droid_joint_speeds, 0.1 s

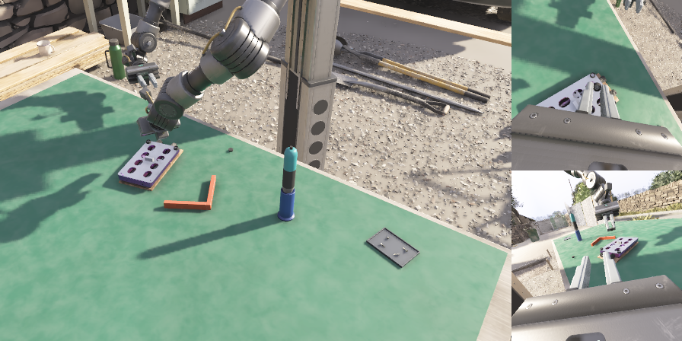R joints 34 28 -93 45 9 73 -140, 430 -141 125, 0 100 0, 100 0 0, 24. L joints 58 33 -108 74 -19 21 -139, 493 130 123, 0 -73 -68, -100 0 0, 14. Torso joints 945. Base. Camera 740 1324 926, -34 -70 -63, -90 43 2

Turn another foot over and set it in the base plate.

[0.00, 0.00, 0.00, -0.01, 0.00, 0.01, 0.00, 0.78, 0.44, -0.39, -0.42, -0.30, -0.89, -0.66, 0.28, 0.90, 0.000, 0.000, 0.000, 0.00]
